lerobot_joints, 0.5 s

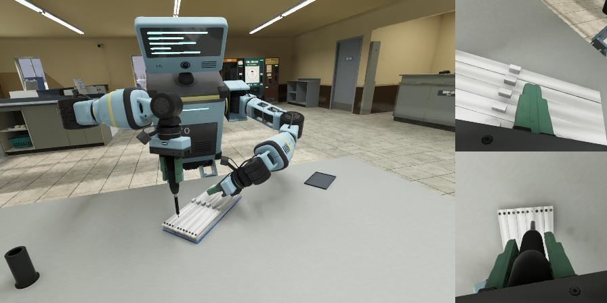R joints 125 24 -89 90 -90 95 102, 549 -102 196, 7 -6 -100, -58 -81 1, 34. L joints 105 30 -98 83 -39 67 -96, 442 26 68, -53 -67 -52, -78 63 -1, 0. Torso joints 376. Base. Camera 1173 -84 474, -92 23 -32, 25 97 -4
{"right_j1.pos": 125.5, "right_j2.pos": 23.8, "right_j3.pos": -89.0, "right_j4.pos": 90.0, "right_j5.pos": -89.5, "right_j6.pos": 95.0, "right_j7.pos": 101.9, "right_grip.pos": 31, "left_j1.pos": 104.7, "left_j2.pos": 29.8, "left_j3.pos": -97.6, "left_j4.pos": 83.3, "left_j5.pos": -39.3, "left_j6.pos": 67.2, "left_j7.pos": -96.1, "left_grip.pos": 0, "t1.pos": 376.3, "forward.pos": 0.0, "left.pos": 0.0, "turn_left.pos": 0.0}

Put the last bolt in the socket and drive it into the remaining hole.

{"right_j1.pos": 123.7, "right_j2.pos": 24.8, "right_j3.pos": -90.2, "right_j4.pos": 89.7, "right_j5.pos": -91.6, "right_j6.pos": 93.3, "right_j7.pos": 100.5, "right_grip.pos": 0, "left_j1.pos": 110.3, "left_j2.pos": 30.7, "left_j3.pos": -104.9, "left_j4.pos": 93.1, "left_j5.pos": -49.5, "left_j6.pos": 57.8, "left_j7.pos": -87.2, "left_grip.pos": 0, "t1.pos": 376.9, "forward.pos": 0.0, "left.pos": 0.0, "turn_left.pos": 0.0}
